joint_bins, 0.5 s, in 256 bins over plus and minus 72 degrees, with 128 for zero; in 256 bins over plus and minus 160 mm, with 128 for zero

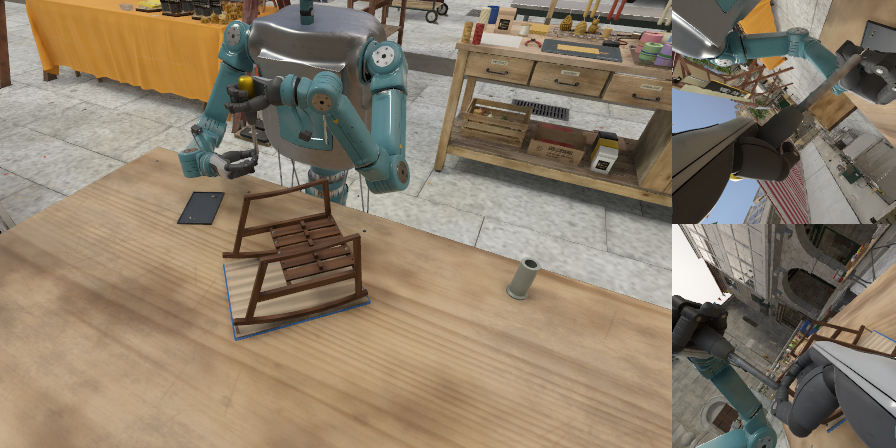R joints 39 16 -37 92 122 -50 16, 452 60 207, -58 78 24, 81 59 2, 0, tips 18 40 106, 19 53 108, 6 44 65. L joints 52 21 -18 126 78 -60 -98, 508 22 360, 81 -58 -3, 58 82 -2, 0, tips 35 -63 103, 20 -36 69, 5 -35 69. Torso joints 216. Base. Camera 1086 590 678, -68 -34 -65, -46 89 1

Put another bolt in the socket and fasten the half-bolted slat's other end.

127 130 126 131 128 134 128 0 128 128 128 128 128 128 128 128 128 128 128 128 128 128 128 127 0 128 128 128 128 128 128 128 129 127 128 128 128 128
